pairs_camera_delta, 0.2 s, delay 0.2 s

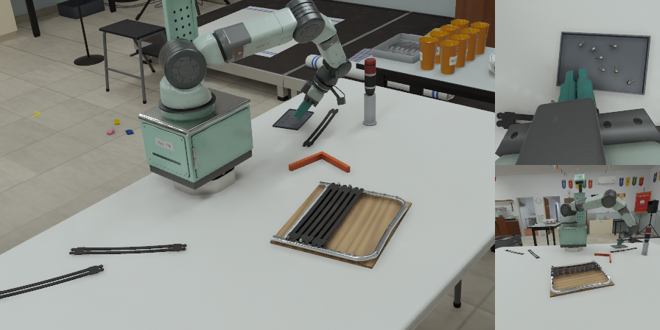R 178 -176 2329, -51 69 51, 21 -47 86, 6. Camera 1006, -8 -88 -47

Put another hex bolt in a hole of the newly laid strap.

position x=+18 y=+15 z=-60 rotation rx=-2.2 ry=+25.4 rz=+3.8 grip=-3
